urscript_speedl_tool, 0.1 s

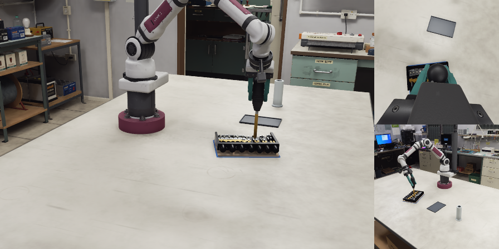R 231 367 1326, 8 88 47, 98 0 -18, 36. Camera 532, 0 33 94, 100 -1 0

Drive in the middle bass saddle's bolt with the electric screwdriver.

speedl(in_tool([0.000, 0.000, 0.000, 0.00, 0.00, 0.00]), a=5)
rq_move(254)
